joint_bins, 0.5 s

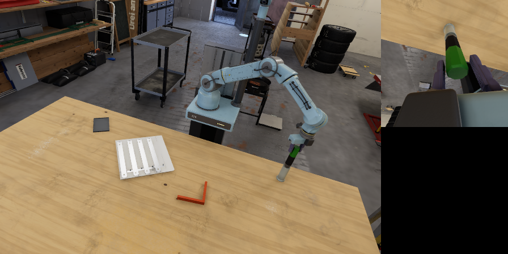R joints -67 52 -9 69 -11 69 8, 357 569 980, 1 0 -100, 51 -86 0, 45. Torso joints 574. Base. Camera 1406 257 1691, -79 -20 -58, -33 93 12

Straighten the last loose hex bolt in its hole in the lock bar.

128 116 126 112 114 163 117 158 128 128 128 128
